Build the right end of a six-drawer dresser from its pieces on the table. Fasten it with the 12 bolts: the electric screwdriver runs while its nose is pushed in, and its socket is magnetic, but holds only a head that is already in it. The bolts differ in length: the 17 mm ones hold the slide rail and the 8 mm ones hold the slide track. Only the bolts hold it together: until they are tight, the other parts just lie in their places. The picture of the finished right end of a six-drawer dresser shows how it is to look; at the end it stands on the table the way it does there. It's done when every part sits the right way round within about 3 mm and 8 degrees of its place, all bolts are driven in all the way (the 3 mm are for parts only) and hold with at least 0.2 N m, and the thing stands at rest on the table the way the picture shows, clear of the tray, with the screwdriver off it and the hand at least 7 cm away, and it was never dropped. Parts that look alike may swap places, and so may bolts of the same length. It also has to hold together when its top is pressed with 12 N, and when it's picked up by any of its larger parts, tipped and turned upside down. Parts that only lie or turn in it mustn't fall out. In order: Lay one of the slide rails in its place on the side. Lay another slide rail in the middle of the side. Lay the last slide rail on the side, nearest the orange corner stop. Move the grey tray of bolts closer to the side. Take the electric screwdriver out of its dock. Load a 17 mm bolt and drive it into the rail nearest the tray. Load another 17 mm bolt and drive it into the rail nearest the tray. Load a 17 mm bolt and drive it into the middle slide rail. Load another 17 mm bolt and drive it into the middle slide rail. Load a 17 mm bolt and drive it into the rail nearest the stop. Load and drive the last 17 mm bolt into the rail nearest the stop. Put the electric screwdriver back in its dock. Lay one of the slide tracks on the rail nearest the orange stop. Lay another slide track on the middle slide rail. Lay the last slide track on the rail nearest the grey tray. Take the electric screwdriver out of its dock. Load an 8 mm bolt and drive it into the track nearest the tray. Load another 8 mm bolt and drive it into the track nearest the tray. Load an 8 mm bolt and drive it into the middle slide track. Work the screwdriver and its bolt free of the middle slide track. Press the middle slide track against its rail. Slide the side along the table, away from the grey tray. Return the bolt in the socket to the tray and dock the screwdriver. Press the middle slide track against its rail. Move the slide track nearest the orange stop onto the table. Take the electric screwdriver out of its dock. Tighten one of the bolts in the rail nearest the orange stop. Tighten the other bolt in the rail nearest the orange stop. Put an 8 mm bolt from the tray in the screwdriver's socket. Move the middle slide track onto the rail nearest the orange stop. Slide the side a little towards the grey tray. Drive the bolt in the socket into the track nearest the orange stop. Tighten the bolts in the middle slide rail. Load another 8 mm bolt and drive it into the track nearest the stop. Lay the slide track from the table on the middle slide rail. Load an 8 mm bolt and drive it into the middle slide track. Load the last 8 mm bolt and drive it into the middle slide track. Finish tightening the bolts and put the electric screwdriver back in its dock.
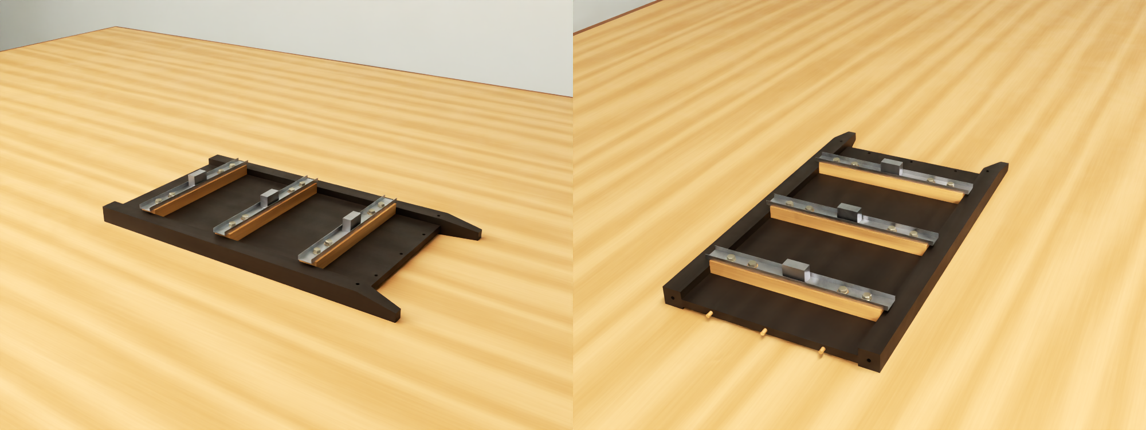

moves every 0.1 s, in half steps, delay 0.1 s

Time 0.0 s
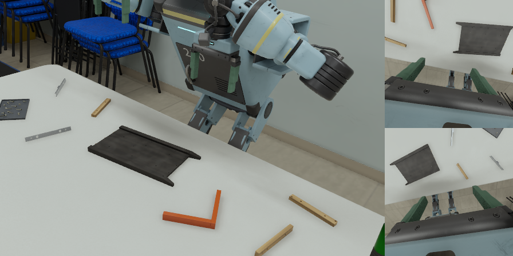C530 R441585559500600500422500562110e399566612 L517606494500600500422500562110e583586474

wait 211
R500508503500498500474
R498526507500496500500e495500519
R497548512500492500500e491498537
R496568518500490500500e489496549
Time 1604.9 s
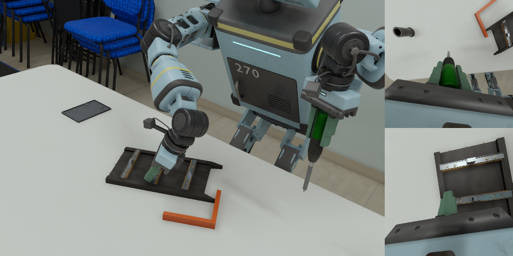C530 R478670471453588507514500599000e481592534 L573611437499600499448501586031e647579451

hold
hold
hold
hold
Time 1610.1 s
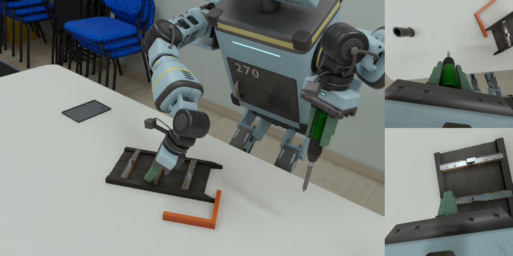C530 R478670471452587507515500599000e482592534 L573610437499600499448501586031e647579451

hold
hold
hold
hold
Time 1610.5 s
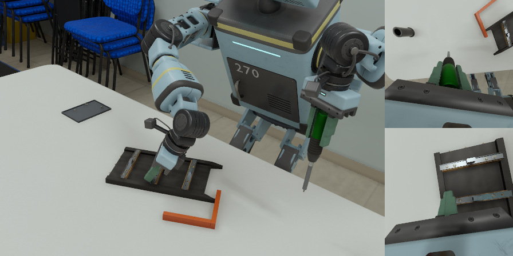C530 R478670471452587507515500599000e482592534 L573610437499600499448501586031e647579451

hold
hold
hold
hold
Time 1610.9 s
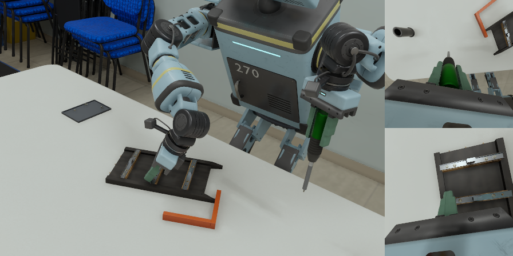C530 R478670471452587507515500599000e482592534 L573610437499600499448501586031e647579451

hold
hold
R558514490
R554512491
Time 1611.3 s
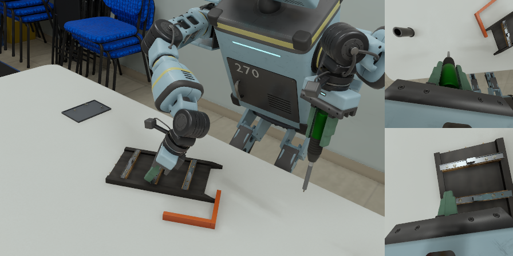C530 R478670471452587507515500599000e482592534 L573610437499600499448501586031e647579451

R552512492
R549512492
R545512493
R542512492
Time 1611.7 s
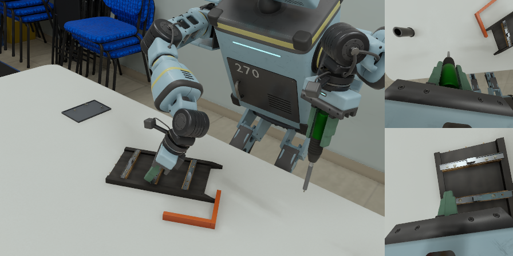C530 R478670471453588507514500599000e481592534 L573611437499600499448501586031e647579451

R541510493
R539510495
R535510496
R532510495
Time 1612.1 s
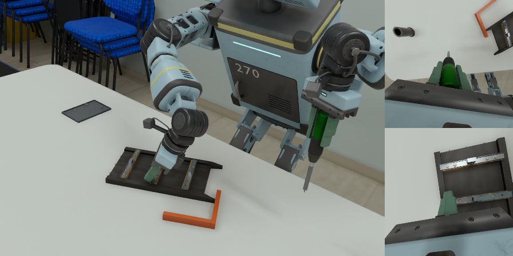C530 R478670471454588507514500599000e481592535 L573611437499600499448501586031e647579451

R530508497
R528508496
R525508496
R522506496
